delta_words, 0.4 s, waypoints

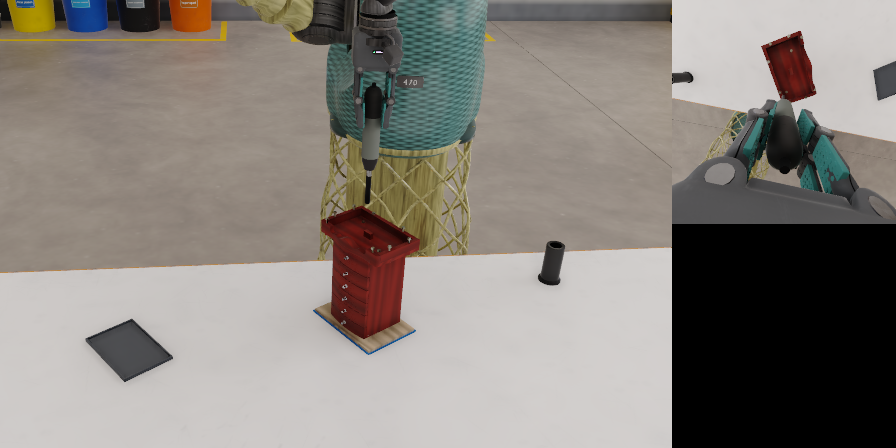R 78 450 1216, 0 100 -1, -100 0 -4, 30. Base. Camera 854, 1 49 87, 100 -3 0

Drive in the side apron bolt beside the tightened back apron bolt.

R left 23 down 1 away 6 tipaway 0 close 30 B500500500
